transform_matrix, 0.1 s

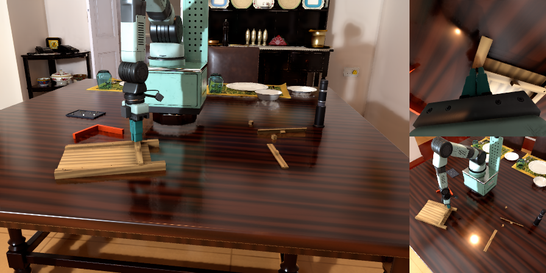R 368 -55 39, 1 0 -100, 66 75 0, 6. Camera 1436 313 429, -94 -12 -33, -13 99 1
matrix: -0.755 0.656 0.008 0.368 0.656 0.755 -0.002 -0.055 -0.008 0.004 -1.000 0.039; gripper: 0.006

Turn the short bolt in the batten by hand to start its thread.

matrix: -0.426 0.905 0.006 0.369 0.905 0.426 -0.006 -0.055 -0.008 0.003 -1.000 0.038
